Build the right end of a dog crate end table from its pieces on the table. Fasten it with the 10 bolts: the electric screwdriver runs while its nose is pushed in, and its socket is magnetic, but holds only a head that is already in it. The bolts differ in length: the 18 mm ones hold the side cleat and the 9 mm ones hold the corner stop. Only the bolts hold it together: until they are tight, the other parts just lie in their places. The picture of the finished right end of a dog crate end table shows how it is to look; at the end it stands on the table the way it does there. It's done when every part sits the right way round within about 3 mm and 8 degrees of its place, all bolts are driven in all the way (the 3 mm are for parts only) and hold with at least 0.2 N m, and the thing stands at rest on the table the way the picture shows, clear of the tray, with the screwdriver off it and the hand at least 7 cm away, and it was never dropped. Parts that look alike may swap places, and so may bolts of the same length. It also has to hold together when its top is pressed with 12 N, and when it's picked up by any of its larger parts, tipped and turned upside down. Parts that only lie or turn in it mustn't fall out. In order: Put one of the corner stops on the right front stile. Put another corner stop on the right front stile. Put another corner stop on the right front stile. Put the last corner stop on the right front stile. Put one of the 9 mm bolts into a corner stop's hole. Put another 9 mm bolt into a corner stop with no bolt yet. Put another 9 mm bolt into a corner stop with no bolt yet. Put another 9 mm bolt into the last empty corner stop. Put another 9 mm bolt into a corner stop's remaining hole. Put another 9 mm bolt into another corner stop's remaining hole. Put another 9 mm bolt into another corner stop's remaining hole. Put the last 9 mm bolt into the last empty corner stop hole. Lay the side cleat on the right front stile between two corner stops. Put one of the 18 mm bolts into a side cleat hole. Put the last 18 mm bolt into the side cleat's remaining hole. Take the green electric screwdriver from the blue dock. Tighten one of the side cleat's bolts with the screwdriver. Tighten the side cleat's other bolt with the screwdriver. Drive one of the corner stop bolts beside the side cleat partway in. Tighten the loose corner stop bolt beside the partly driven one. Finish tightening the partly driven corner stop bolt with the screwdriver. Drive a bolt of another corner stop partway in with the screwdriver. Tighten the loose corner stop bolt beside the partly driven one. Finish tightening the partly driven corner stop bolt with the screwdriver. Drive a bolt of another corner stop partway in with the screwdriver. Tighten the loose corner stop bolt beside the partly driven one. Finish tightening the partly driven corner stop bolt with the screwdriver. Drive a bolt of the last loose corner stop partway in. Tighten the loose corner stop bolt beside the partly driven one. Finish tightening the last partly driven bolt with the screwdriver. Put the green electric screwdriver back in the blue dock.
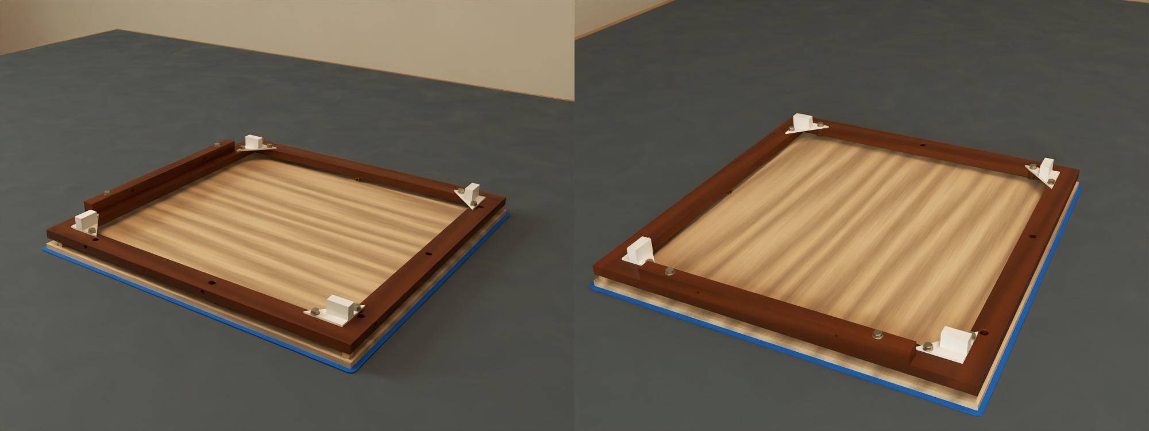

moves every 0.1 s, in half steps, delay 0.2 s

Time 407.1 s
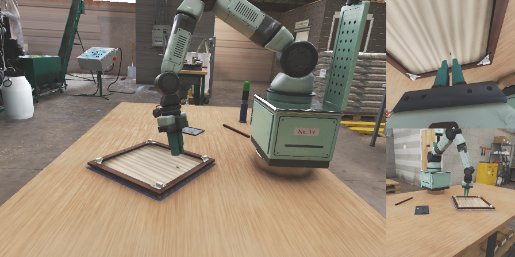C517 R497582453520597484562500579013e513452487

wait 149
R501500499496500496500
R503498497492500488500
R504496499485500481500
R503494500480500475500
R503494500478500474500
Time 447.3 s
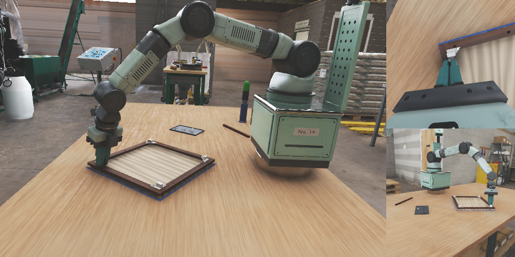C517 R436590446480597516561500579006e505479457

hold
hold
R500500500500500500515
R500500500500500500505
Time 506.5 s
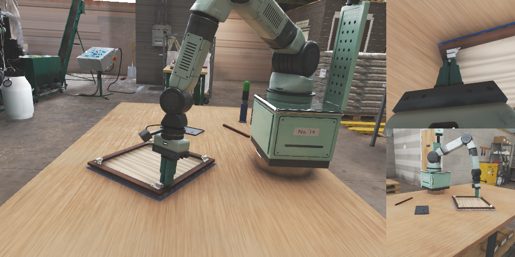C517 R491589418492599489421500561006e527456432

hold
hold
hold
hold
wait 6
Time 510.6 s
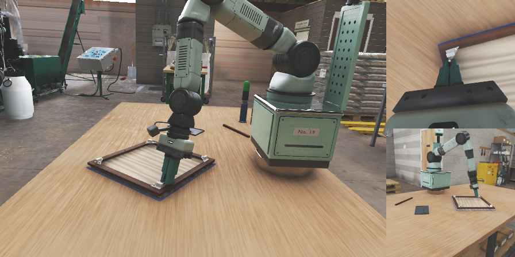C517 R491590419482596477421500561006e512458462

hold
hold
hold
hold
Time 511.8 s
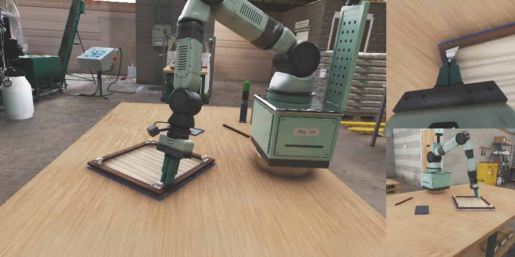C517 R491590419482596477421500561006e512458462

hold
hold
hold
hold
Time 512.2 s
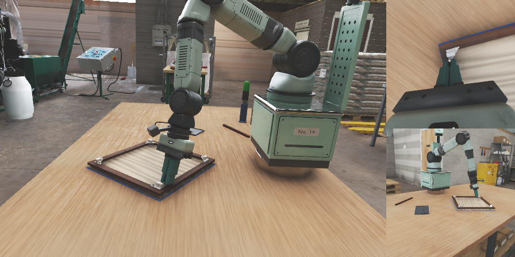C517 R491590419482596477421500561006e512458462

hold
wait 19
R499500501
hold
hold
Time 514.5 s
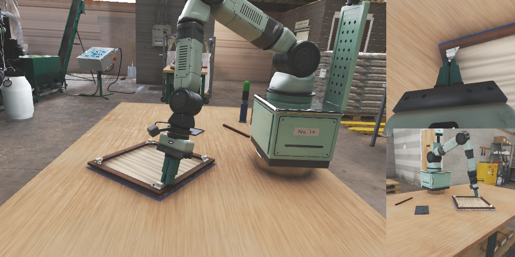C517 R491590419482596477421500561006e512458462

hold
hold
hold
hold
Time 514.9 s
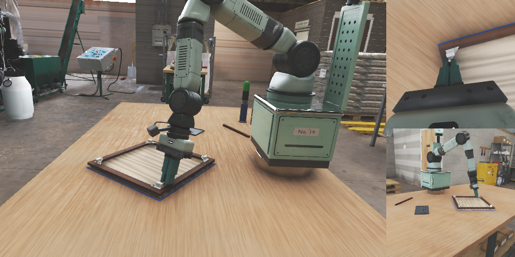C517 R491590419482596477421500561006e512458462

hold
hold
hold
hold
hold
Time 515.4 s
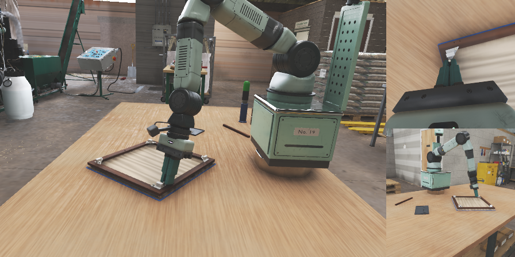C517 R491590419482596477421500561006e512458462

hold
hold
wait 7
R499500499500500500515
R499500499500500500505
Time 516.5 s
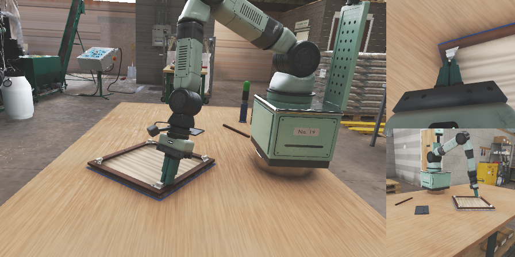C517 R491590419482596477421500561006e512458462

R500500500
hold
hold
hold
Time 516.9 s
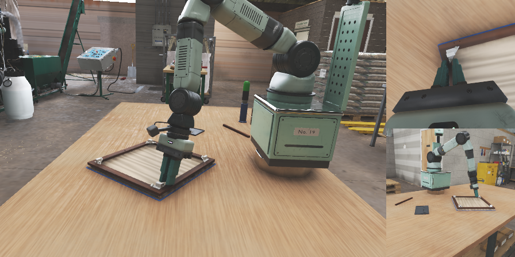C517 R491590419482596477421500561011e512458462

hold
hold
R500496500
R501488499
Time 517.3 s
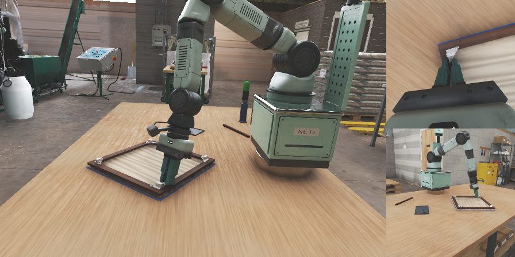C517 R491590419482596477421500561011e512458462

R503480500500500500505
R506472503
R504476504
R501488501500500500497
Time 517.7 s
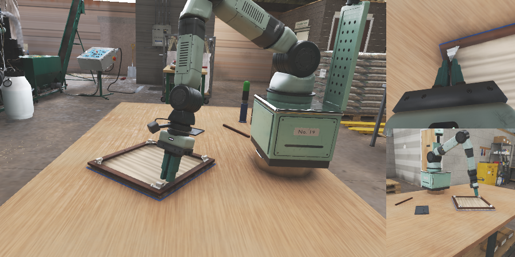C517 R491588419482596477421500561011e513456461

hold
hold
hold
hold
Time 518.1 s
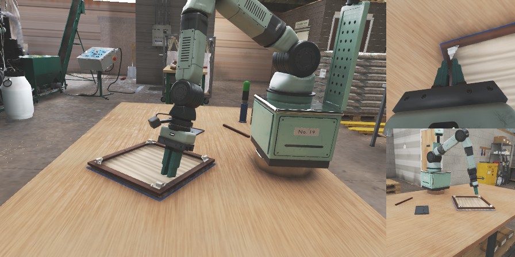C517 R492584419482596477421500561013e515453461

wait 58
R501492507501494499500
R502482514501488499500
R505484523501480499500
R506494533501470499500
R507498537503464497500
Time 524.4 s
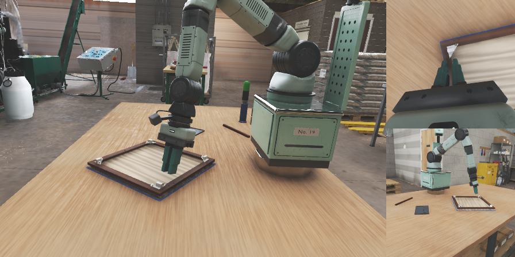C517 R492582421484596477417500556013e517450461

R507500540504464499500
R510502540504462499500
R511502541504462499500
R511500541504462499500
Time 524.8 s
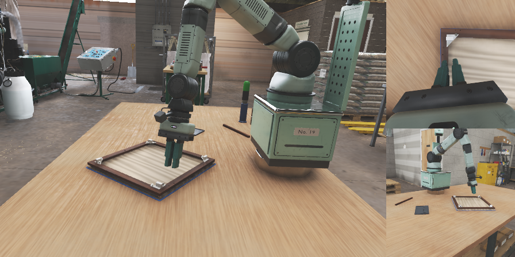C517 R494582429491597476406500533013e518448464

R508498541504464499500
R508500541503464500500
R508502541503462500500
R510502543504462499500
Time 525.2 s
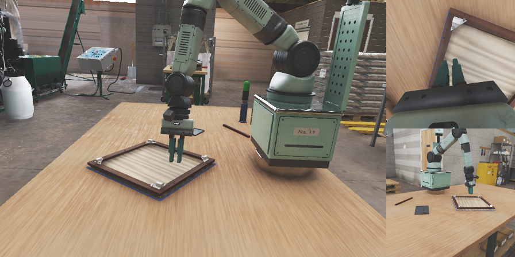C517 R496582437498597477400500508013e518447468

R507500543506464500500
R507500543506464500500
R508500544506464500500
R508500547506464503500
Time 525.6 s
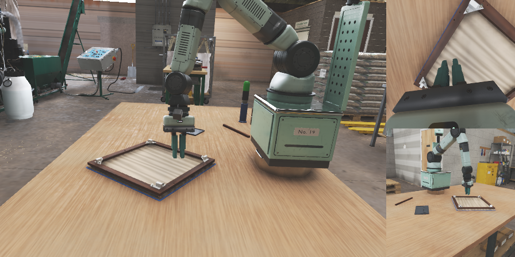C517 R498582448505598481403500476013e517447472

R508500550507464504500
R508498550508464503500
R507498551508464503500
R505498553508464506500
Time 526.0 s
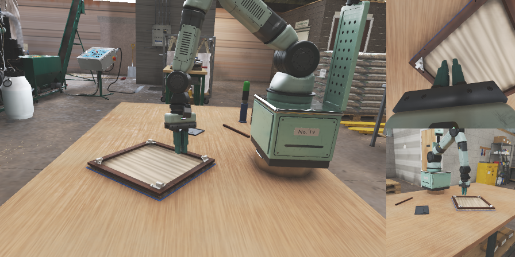C517 R500582458507599487413499451013e518446475

R506498557510464507500
R506500557510466507500
R508500558508466509500
R508500558508464509500
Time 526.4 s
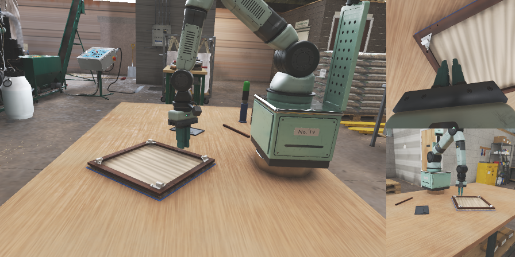C517 R501581470505600495430500429013e519444477

R506500560508464512500
R505498561508466514500
R505498561508468514500
R504498560508468514500
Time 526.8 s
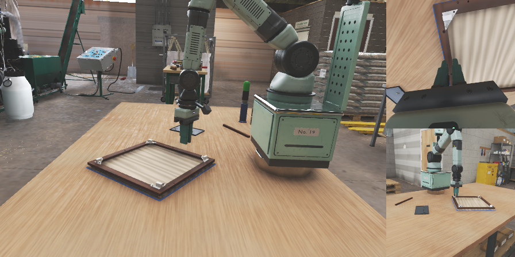C517 R502581481499600500448500414013e520443481

R506500562507466516500
R505500561504466516500
R506498562504466516500
R505498561504468519500e506504544
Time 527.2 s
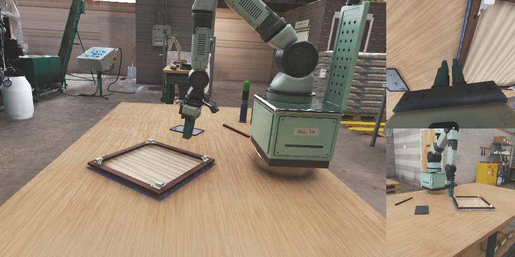C517 R504581496485599504475500403013e521442487

R503498562502470520500
R505498567501470521500
R503496568501472524500
R505496570499474525500
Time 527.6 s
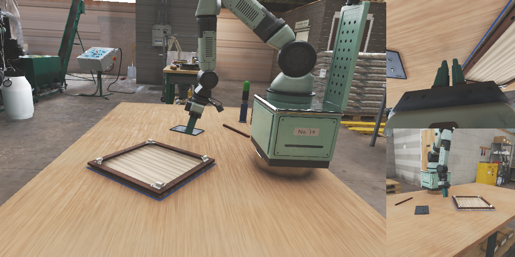C517 R504581510471596500498500400013e522443499

R505496570496476528500
R506496571496478531500
R506496571495480532500
R506494571492482532500
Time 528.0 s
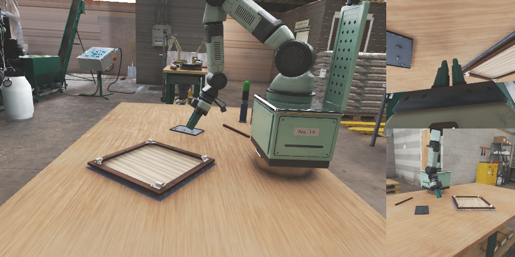C517 R505580525453588492518500402013e528446518

R506494571490484534500
R506492571490486534500
R507492570489488532500
R508498567489488529500
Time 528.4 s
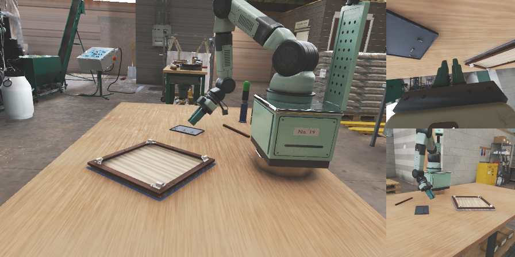C517 R506579539437575481530501404013e538454538

R508510561489488527500
R506526541492492518500
R501540518495496510500
R498532507
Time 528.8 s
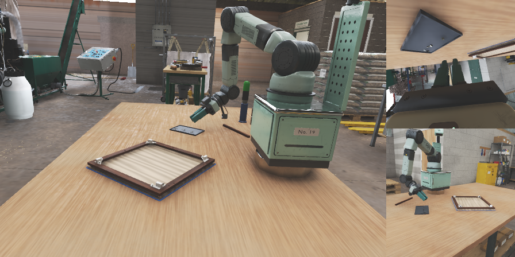C517 R508579554424556468539500408013e548465553

hold
hold
R500500500
hold
hold
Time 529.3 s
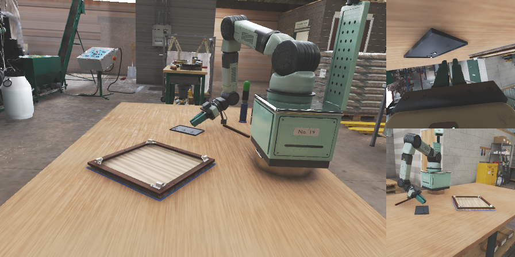C517 R508584556423554466540500408013e549473557

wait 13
R500504500
R499518499
R497534497
R497536497
R499528499
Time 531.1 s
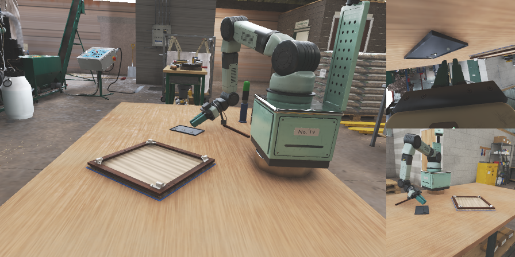C517 R508586556423554466540500408013e549475557

R500516500
hold
hold
R500498500500500500487
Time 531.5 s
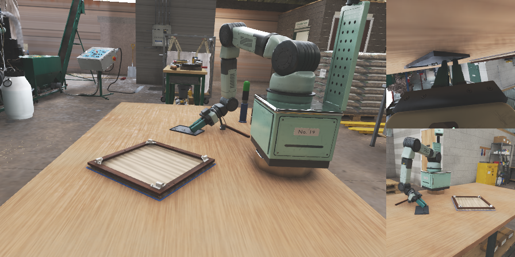C517 R508592555423554466540500408013e548481558

hold
R500500500
hold
hold
hold
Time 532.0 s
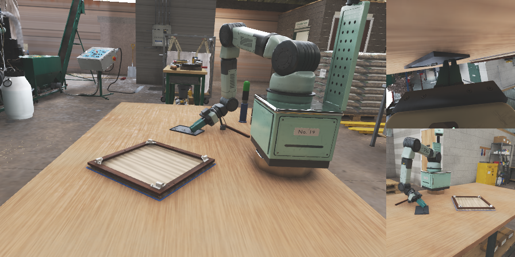C517 R508592555423554466540500408006e548480558

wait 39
R500490500
R500472500
R497460497501498499500
R489460491504496496500
R474470475507494493500
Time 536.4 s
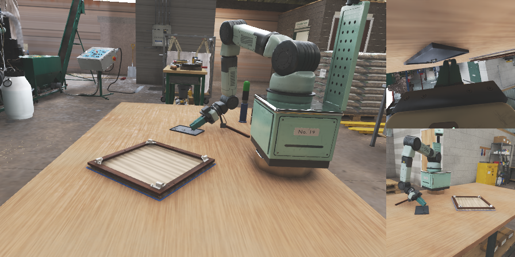C517 R508588555423554466540500408006e549478558

R456482459513492491500
R443492444517490486500
R436494431520488484500
R436494423523486481500
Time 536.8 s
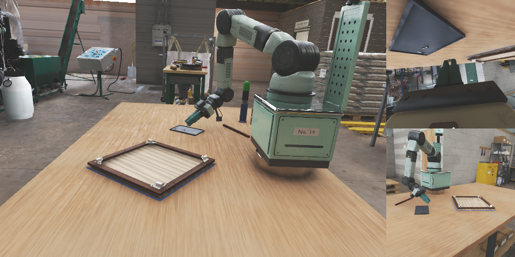C517 R501582549428561467545505411006e544468551

R445496420523486481500
R455500416522486482500e445464409
R465504410522484482500
R478504409522484482500
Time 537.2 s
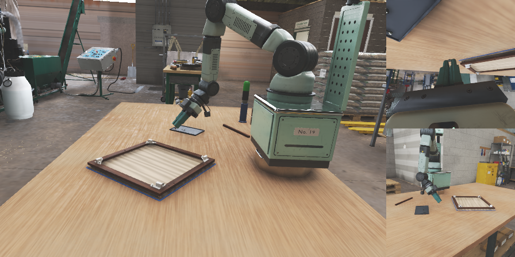C517 R488582532440575472555513417006e531459535

R489502415519486482500
R495500428516488485500
R499500446512490489500
R501500463506494492500
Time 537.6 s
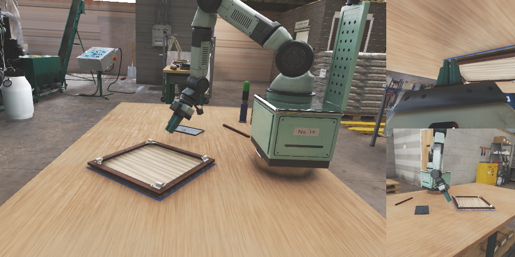C517 R484582513454586478566516426006e522452515

R502500470504494493500
R507500463509492492500
R512502445512490489500
R522502430513488485500
